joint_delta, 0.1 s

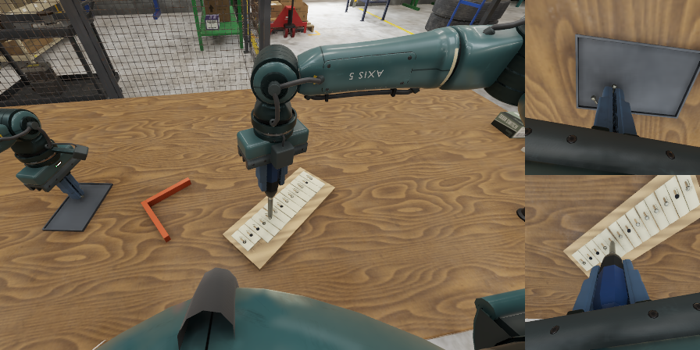R joints 103 30 -101 108 -81 83 -118, 409 -82 146, 0 0 -100, 25 -97 0, 29. L joints 76 47 -85 59 -96 81 -95, 565 400 20, 0 0 -100, -96 30 0, 3. Torso joints 314. Base. Camera 109 -13 483, 68 -12 -72, -17 -99 0

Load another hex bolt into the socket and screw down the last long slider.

R500502501499500501498472 L500502500520498501518504 B500500500
